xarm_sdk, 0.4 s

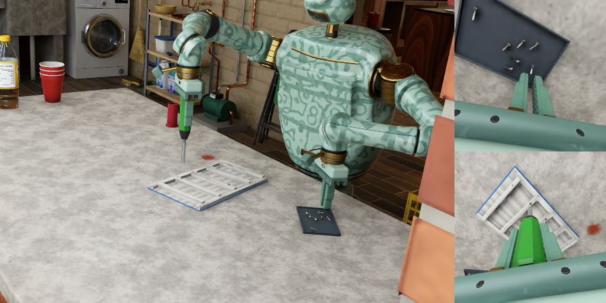R 624 -103 955, -1 0 -100, -42 -91 0, 31. L 436 269 795, 0 0 -100, -51 -86 0, 9. Base. Camera 1642 1023 1415, -69 -64 -34, -70 70 9
right.set_servo_cartesian([623.5, -102.8, 955.1, 179.9, 0.4, -25.1])
right.set_gripper_position(237)
left.set_servo_cartesian([435.7, 269.2, 795.0, -179.8, 0.1, -30.7])
left.set_gripper_position(69)
base.move(0.0, 0.0, 0.0)

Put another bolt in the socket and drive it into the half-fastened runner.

right.set_servo_cartesian([623.4, -102.9, 956.0, 179.9, 0.4, -25.1])
right.set_gripper_position(160)
left.set_servo_cartesian([437.0, 268.6, 775.5, -179.7, -0.4, -29.9])
base.move(0.1, 0.0, 0.0)
